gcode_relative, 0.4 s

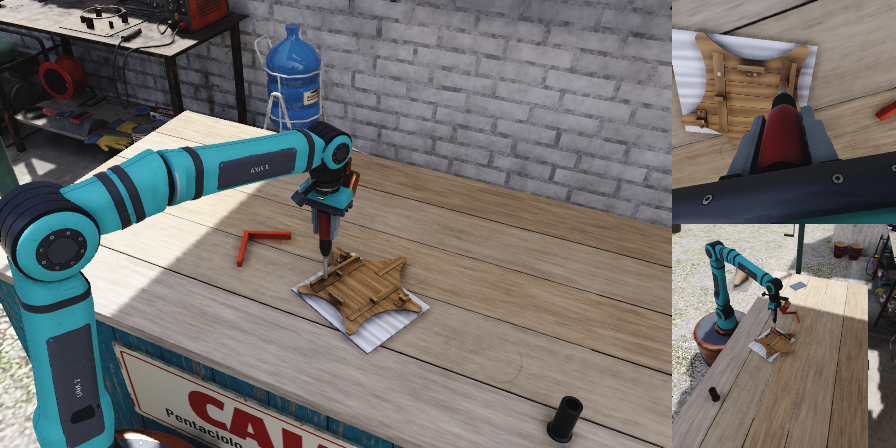R 635 -250 951, -1 0 -100, 7 100 0, 34. Base. Camera -267 -667 1732, 73 32 -61, 41 -91 2

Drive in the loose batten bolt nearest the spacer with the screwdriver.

G91 G1 X2.2 Y1.0 Z-7.5 A0.0 B0.0 C0.0 S24.3
